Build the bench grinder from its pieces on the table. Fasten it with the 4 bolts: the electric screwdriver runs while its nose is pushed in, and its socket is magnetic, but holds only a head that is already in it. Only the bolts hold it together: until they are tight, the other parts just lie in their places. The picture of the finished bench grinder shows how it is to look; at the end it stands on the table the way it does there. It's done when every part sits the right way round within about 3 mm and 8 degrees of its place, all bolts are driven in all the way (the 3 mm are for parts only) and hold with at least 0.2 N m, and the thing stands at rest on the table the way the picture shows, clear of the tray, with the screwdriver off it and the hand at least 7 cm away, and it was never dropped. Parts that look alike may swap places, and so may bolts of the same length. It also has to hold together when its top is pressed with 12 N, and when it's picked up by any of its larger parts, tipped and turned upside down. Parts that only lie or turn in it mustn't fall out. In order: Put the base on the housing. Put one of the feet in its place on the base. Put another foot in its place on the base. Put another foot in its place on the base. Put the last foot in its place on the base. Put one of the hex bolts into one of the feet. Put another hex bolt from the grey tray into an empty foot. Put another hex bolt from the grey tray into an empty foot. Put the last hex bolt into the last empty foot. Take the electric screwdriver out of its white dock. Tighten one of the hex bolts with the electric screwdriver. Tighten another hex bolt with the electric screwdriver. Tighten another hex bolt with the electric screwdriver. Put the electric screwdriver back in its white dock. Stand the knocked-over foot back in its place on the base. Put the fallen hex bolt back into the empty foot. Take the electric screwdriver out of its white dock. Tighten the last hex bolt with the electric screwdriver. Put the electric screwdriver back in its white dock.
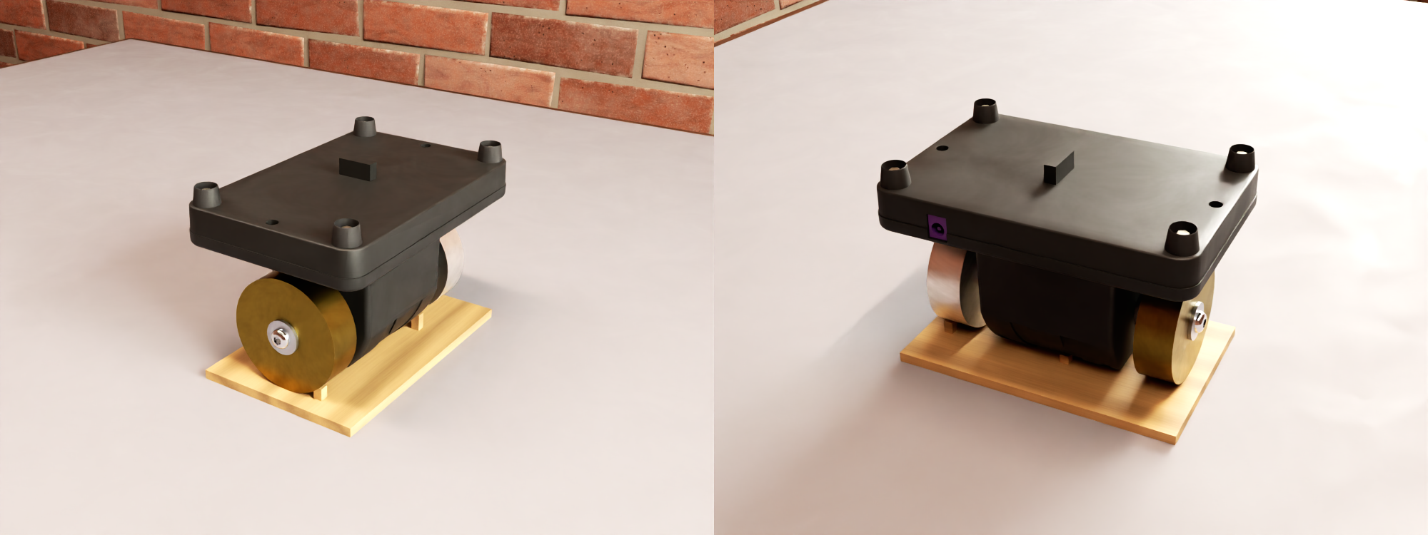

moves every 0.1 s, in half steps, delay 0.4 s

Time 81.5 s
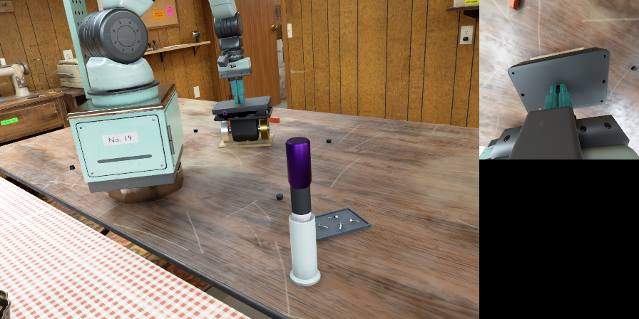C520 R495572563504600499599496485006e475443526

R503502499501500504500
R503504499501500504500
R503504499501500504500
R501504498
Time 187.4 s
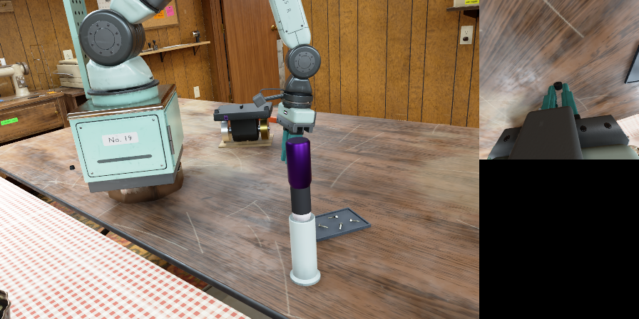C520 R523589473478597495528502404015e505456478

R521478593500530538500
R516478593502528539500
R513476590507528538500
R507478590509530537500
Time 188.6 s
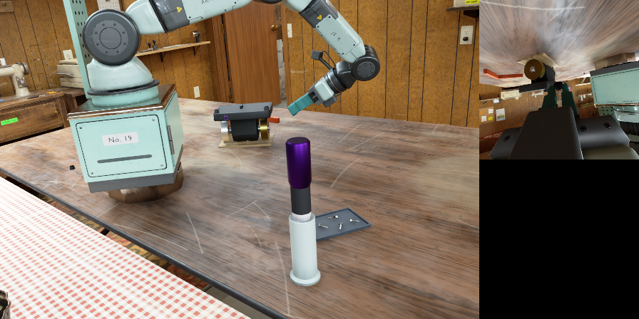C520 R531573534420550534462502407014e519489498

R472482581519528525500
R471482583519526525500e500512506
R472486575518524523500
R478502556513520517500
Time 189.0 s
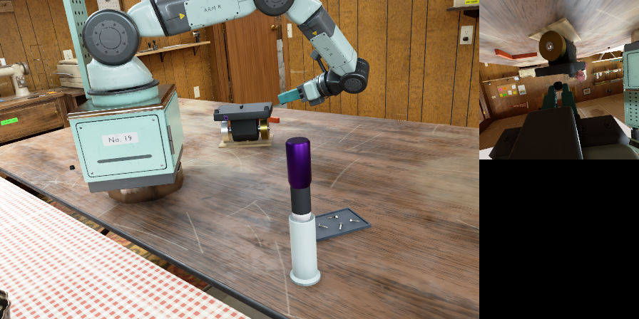C520 R526569553420526554444502417014e520495498

R487516534509512511500
R493522517505506504500
R496520505
R500512500
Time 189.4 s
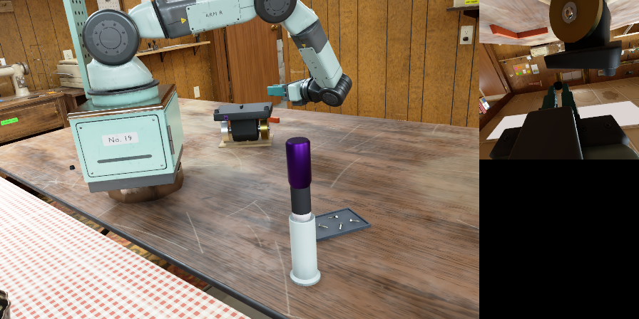C520 R519565570429504570430501429014e520498500

hold
hold
hold
hold
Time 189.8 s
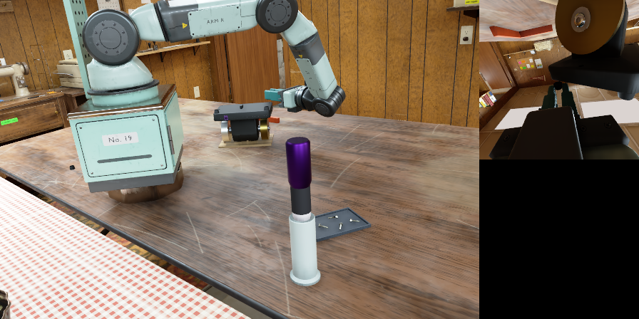C520 R518569573432500573427501432014e521503500

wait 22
R498502499
R498504499
R500506500
R500506500
R500506500
R501506498
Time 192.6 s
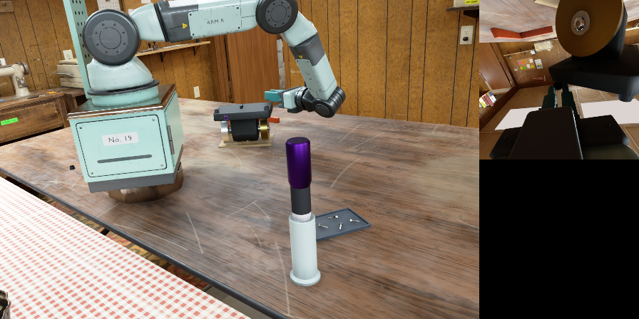C520 R518570573432500573427501432014e521504500

hold
R500502500
R500502500500500500515
R500502500500500500511
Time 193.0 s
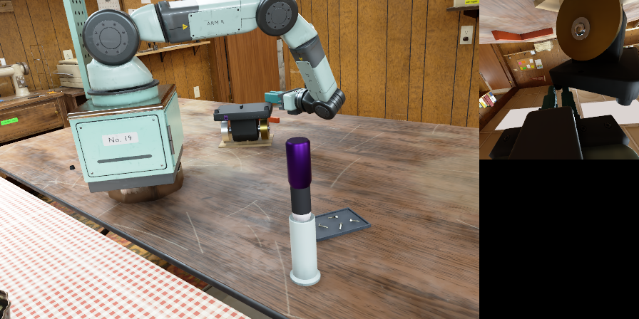C520 R518571573432500573427501432014e521505500

hold
hold
hold
hold
hold
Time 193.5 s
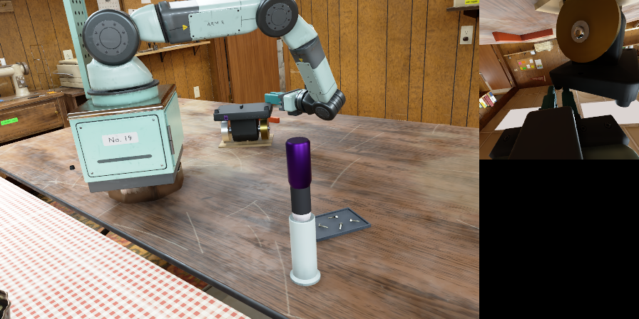C520 R518572573432500573427501432023e521505500

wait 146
R500494500
R500484500
R499484502e503492484
Re507510460
Re509524446
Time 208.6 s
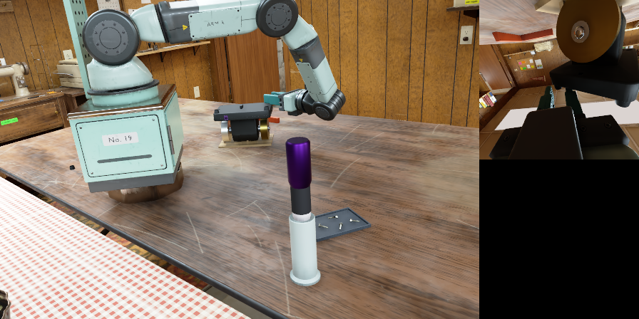C520 R518572573432500573427501432025e521505500

R501500498e508530444
Re505534445
Re503538446
Re500542449
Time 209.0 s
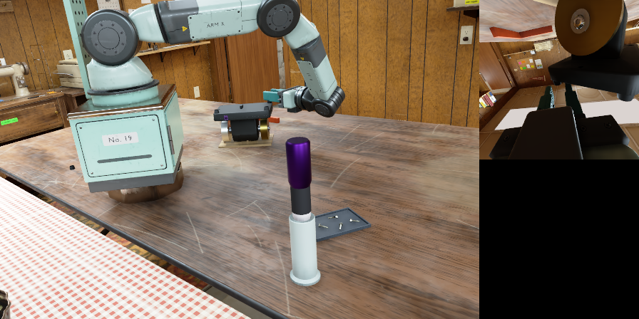C520 R518569573432500573427501432025e521505496

Re496544453
Re495546456
Re492550460
Re489552463
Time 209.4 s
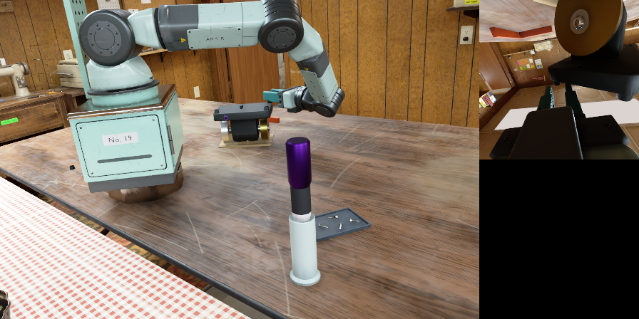C520 R518569573432500573427501432025e523512484

Re487554469
R490492499499496497507e491532476
R472482495496488494500
R449480490494478487500
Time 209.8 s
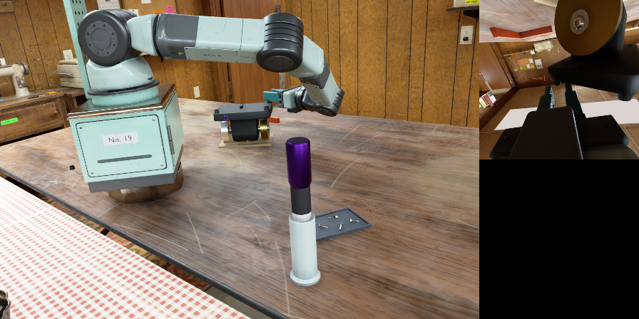C520 R518569573432500573427501432025e522522474

R427488487489466482500
R413494483486460479500e510438526
R406494480486458477500
R406494478487458475500
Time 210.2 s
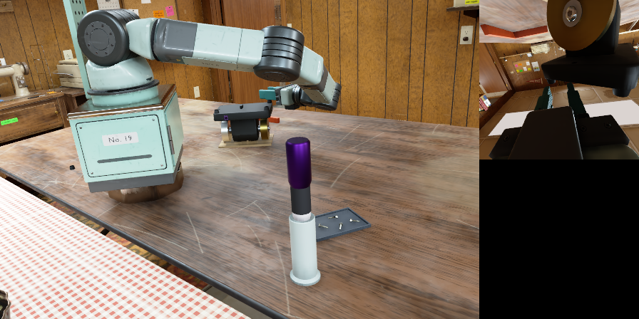C520 R514567572427504569431502427032e520527469

R406494478487456475500
R406494480490458474500e499434548
R401496481494458473500
R404496479496458473500
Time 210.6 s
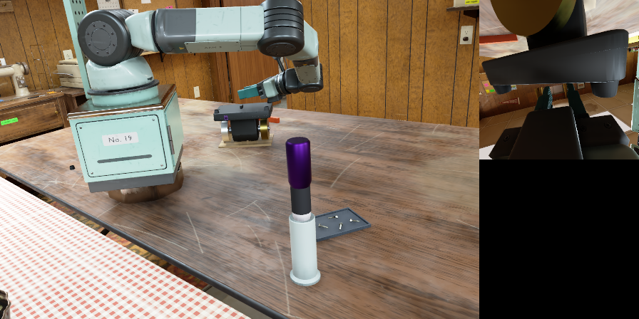C520 R497565569414520548452503412032e522514474

R406496480498458474500e486438563
R407496481500458473500
R409496481502458473500
R406498480503458472500e469440578
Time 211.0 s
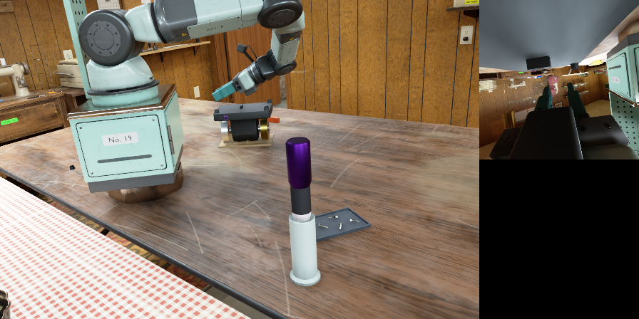C520 R474564563411543514487504401032e522499484

R404500479505458472500
R406498480509458473500
R407498481510460476500e446446583
R404502479512458476500
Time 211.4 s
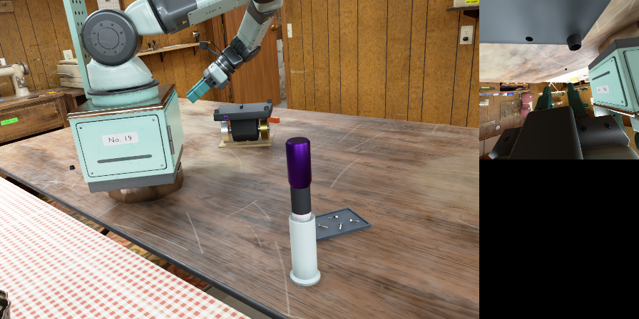C520 R456564560419558490515504401032e518485498

R404506479516458478500
R404510479517458478500e413454587
R406512480517460480500
R409514481519462481500
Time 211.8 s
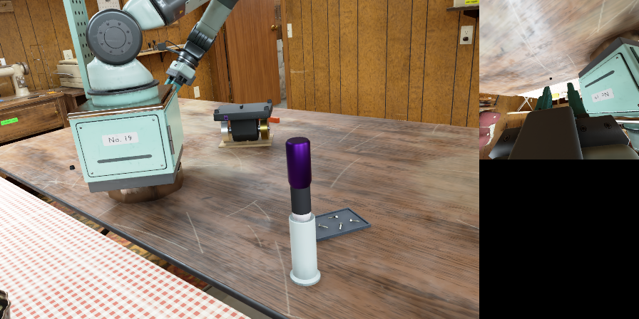C520 R432564554442576470549503413032e507473517

R409520481520460483500
R411528484519460485500e372480570
R414536485521464488500
R416542486522464490500
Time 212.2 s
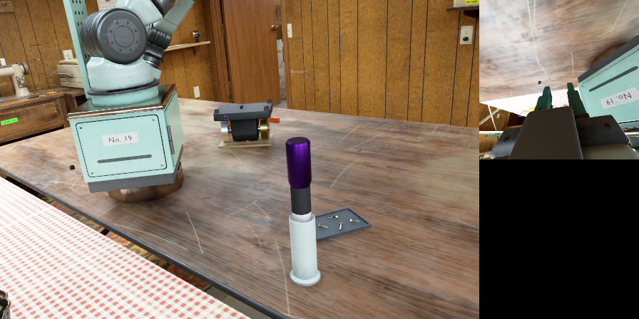C520 R414566550463586465571503430032e488463536

R419544484521466492500e357496538
R417548484523464493500
R420548487523466495500
R416550486523464495500e348514501
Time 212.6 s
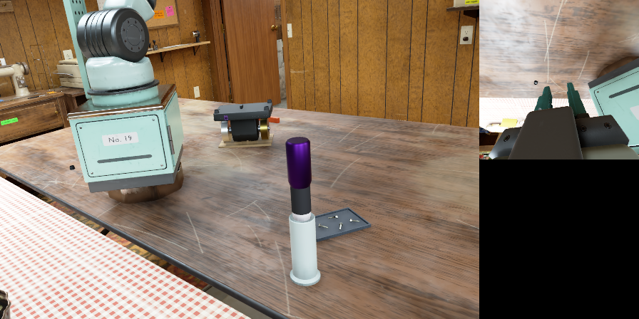C520 R393573546485595473590502458032e459457551

R420552481523464495500e365532501
R430552482520470496500e402550510
R451548488516480497500e446564523
R468542494511486497500e475562526
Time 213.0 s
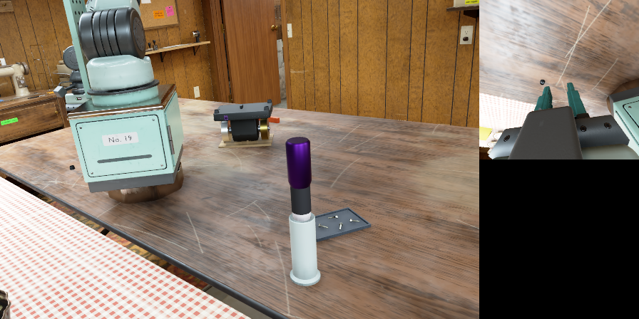C520 R375584543495599486599503483032e427457557

R485530500
R497518501e504528514
R502508501
hold
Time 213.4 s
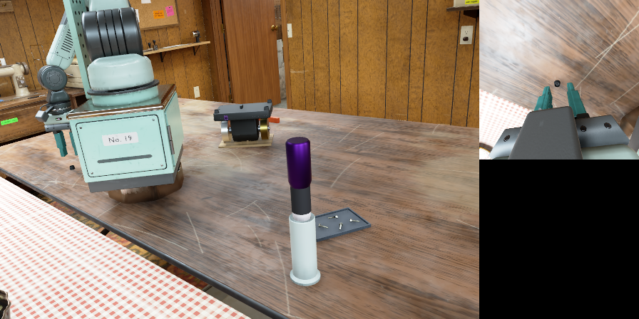C520 R362595539500600499600500504032e405468559

hold
hold
hold
hold
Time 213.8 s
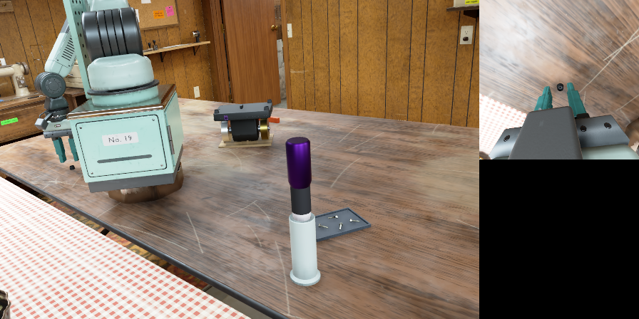C520 R361598540500600500600500505032e405475562

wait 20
R500500500500500500495
hold
R500502500
R500508500
R500512500
R500514500
R500516500
R500516500
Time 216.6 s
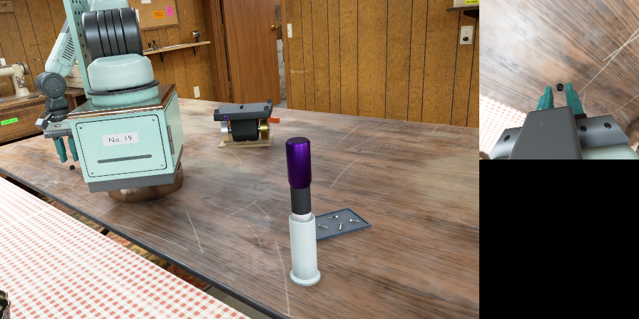C520 R361598540500600500600500505027e405475562

R500514500
R500510500
R500508500
hold
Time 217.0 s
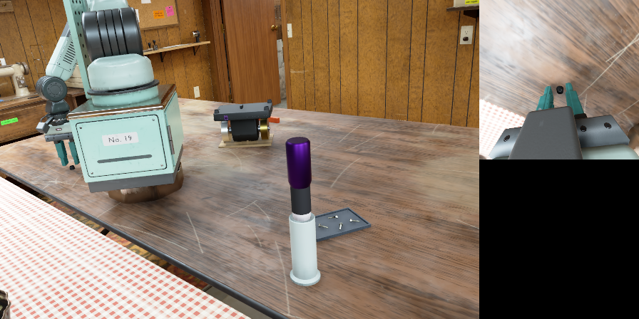C520 R361601540500600500600500505027e404477563

R500502500
R500500500500500500483
hold
hold
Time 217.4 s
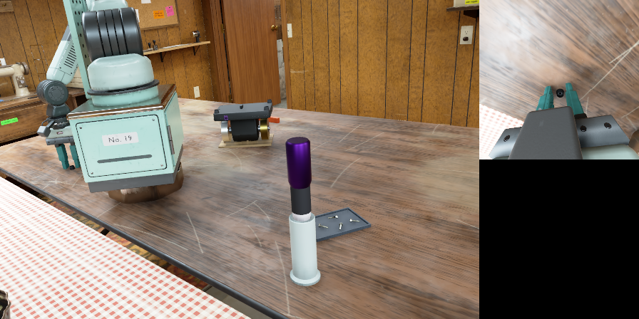C520 R361604540500600500600500505027e403480564

hold
hold
hold
R500500500500500500495
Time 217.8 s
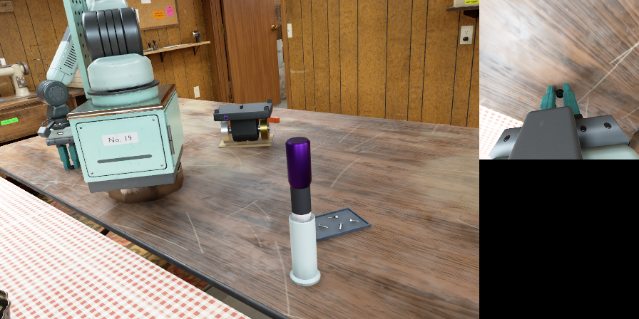C520 R361604540500600500600500505015e403480564

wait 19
R500498500
R500490500
R502478501
R510466509500504500500
R519458521500512500500
R537462541500522500500
R556472560500532500500
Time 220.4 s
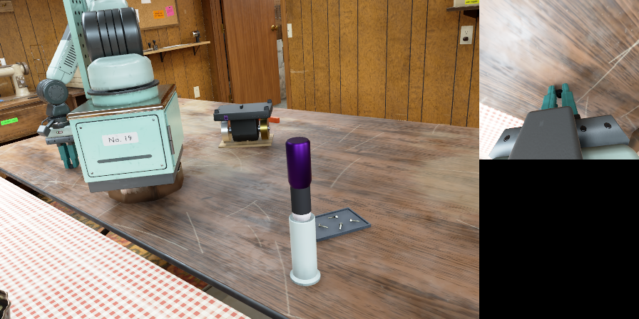C520 R361603540500600500600500505015e403479564

R566478570498538499500
R570480571498538499500
R571480567500538500500
R572480563502538501500
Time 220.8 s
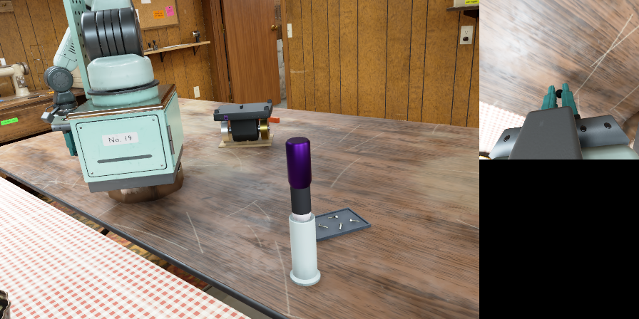C520 R367594546500600501600500493015e411471562

R576478558500538500500
R582476552500536500500
R585478549500536500500
R586480545501538498500e571484477
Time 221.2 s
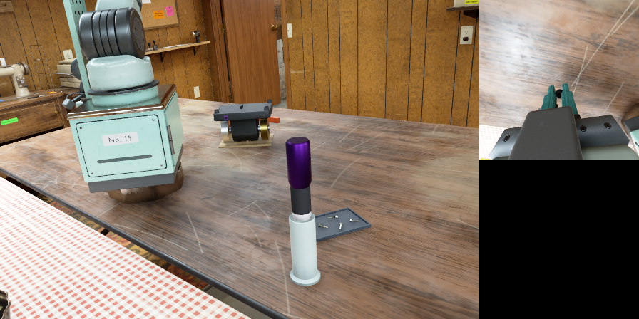C520 R382590561500600500594500465015e428465562

R588480541501538498500
R589478537500536500500
R593478532500536500500
R593480526500536500500
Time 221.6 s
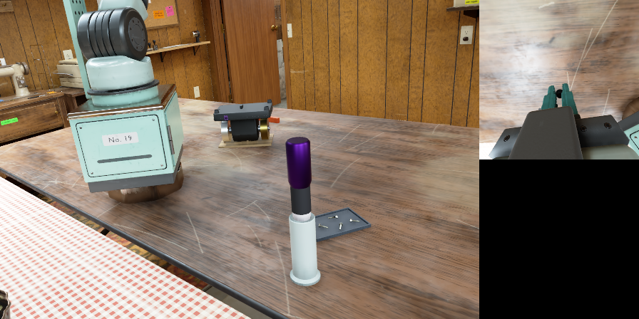C520 R400585573500600500580500440015e443460558

R593478519500534500500
R596478516500534500500e557488460
R596480510501534498500
R599480507501536498500
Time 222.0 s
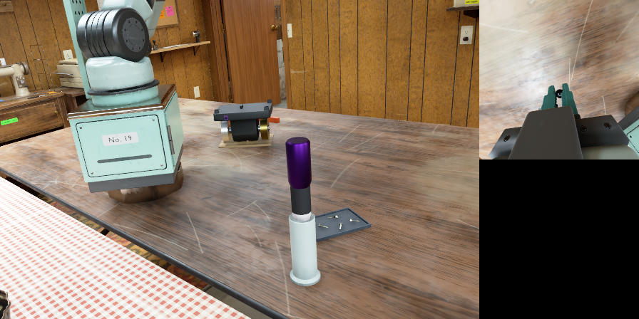C520 R419580580500600500560500420015e458457552

R596482502500536500500
R594486495498534499500e548496457
R597484487498534499500
R594482482500534500500
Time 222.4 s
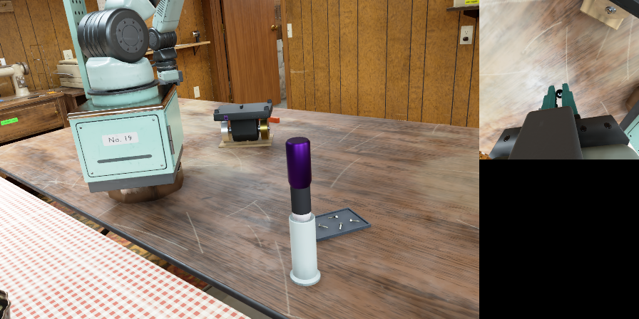C520 R440576583500600500538500407015e469454543

R594480482500534500500
R592482483500532500500
R569496487500524500500
R554510490501518498500e523510486
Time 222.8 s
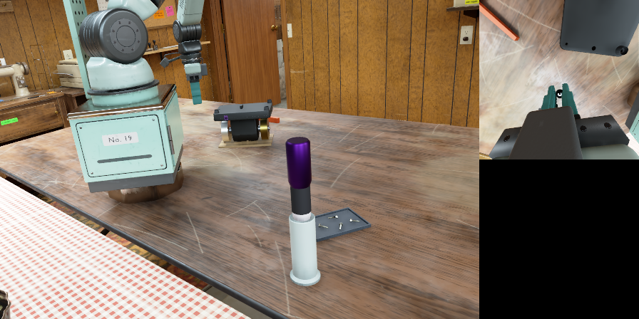C520 R459573582500600499515499401015e479452534

R528520497501510498500
R509522499
R500514500
hold
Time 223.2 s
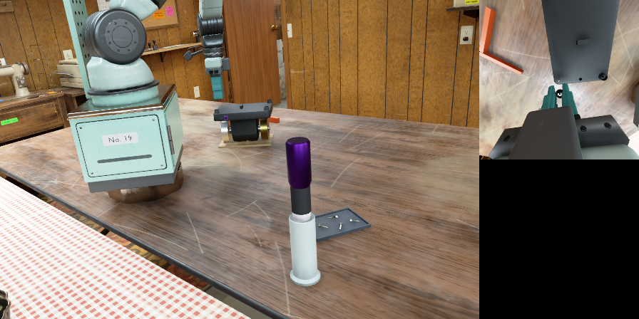C520 R479570579500600500491500400015e485450525

hold
R500500500
hold
hold
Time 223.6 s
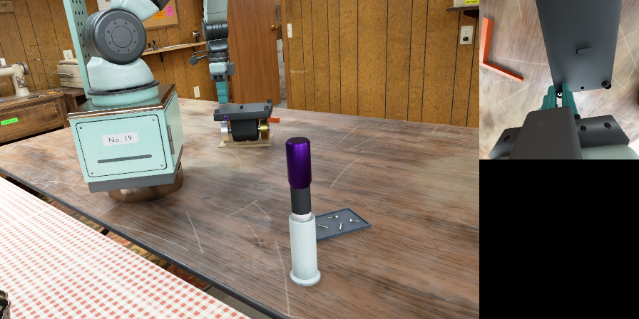C520 R481573578500600500488500401015e488453526

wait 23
R500502500
R500504500
R500506500
R498506499
R498506499
R500506500
R500504500
R500502500500500500514
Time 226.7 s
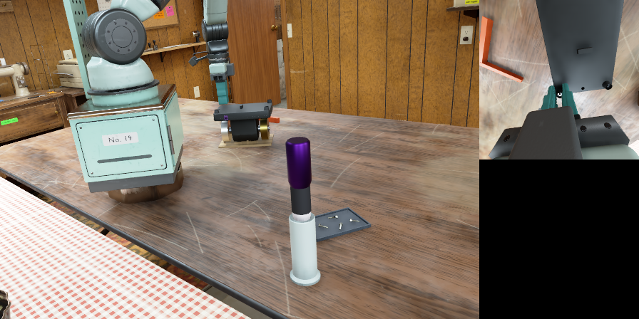C520 R481574578500600500488500401015e488453526

R500500500500500500511
hold
hold
hold
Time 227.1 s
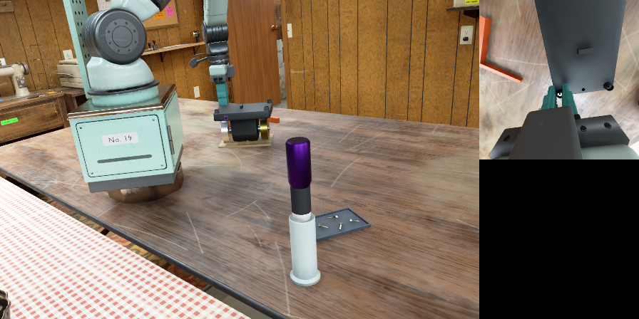C520 R481575578500600500488500401015e488454527

hold
hold
hold
hold
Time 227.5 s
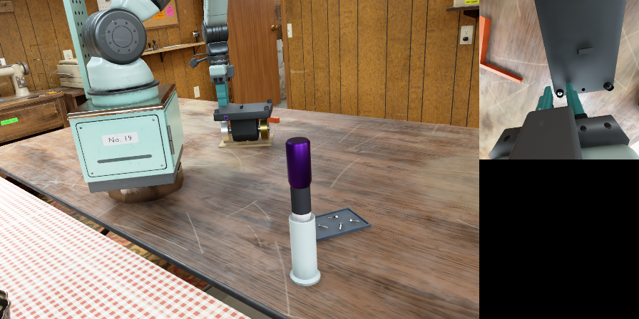C520 R481575578500600500488500401029e488454527

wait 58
R500498500
R500490500
R501480496500500500511
R506472481497496501500
R515472461494490504500
R520478437489486507500
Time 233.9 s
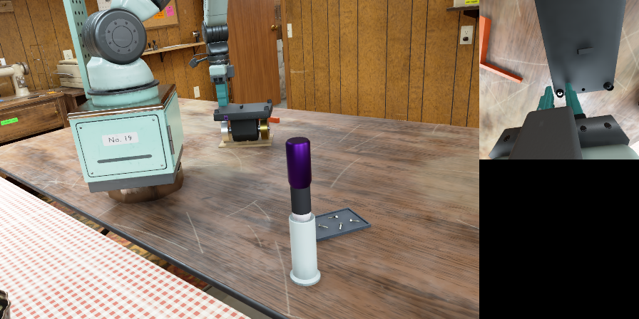C520 R481575578500600500488500401026e488454527

R529484417487482508500
R533490410487480508500e529496436
R534494414487478508500
R535492410486478510500
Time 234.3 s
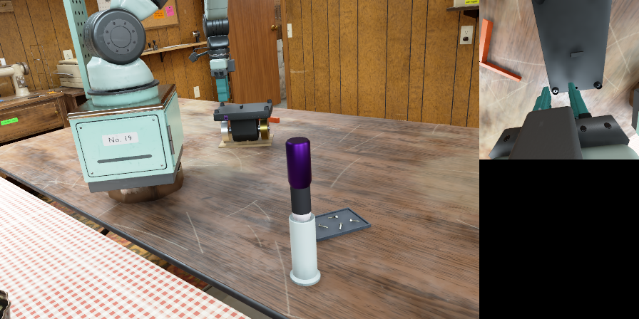C520 R482571575500600499490499400037e488450521

R533490410486480510500
R533490410486480510500
R533492412486480510500e513500445
R533494412486480510500
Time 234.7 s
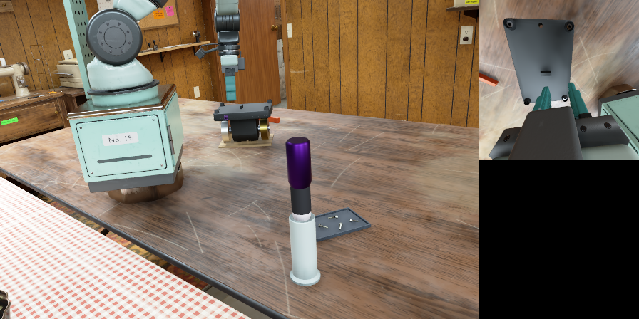C520 R488568558495599489504490401037e494448508

R533494412488480511500
R534492408487480513500
R531494409487480513500e508504450
R533496410487480513500
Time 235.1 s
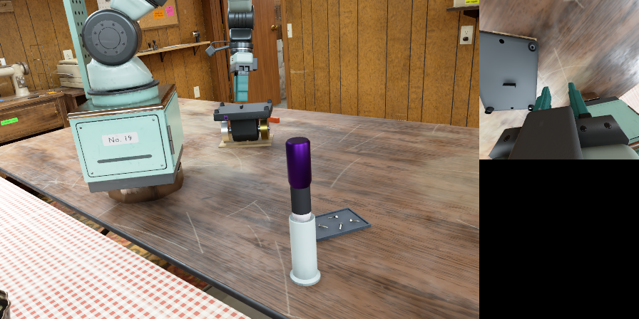C520 R497565536489597477523480405037e497447496

R533498410487482513500
R535498412487482515500
R534500414489482515500e508512461
R533502412489482515500
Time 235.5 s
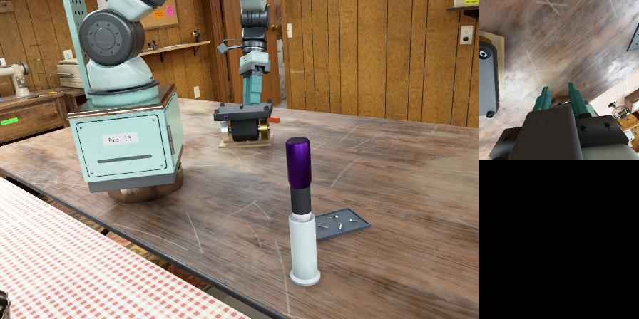C520 R504564516485593467539475412037e498447485

R533504412489482515500
R534504414489482515500e511518466
R535506412491482516500
R533510410491482516500
